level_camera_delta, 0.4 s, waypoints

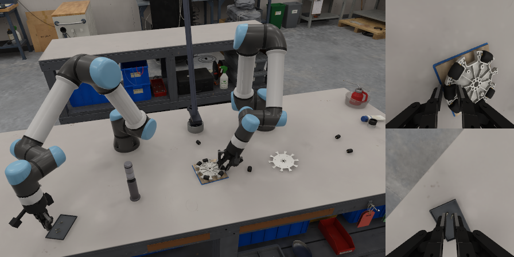R -600 882 676, 0 100 0, -83 1 56, 13. L 125 920 1026, -40 92 0, -92 -40 -1, 28. Camera 958, -2 56 83, 100 4 0

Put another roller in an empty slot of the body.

R500500500 L530467500498506492508
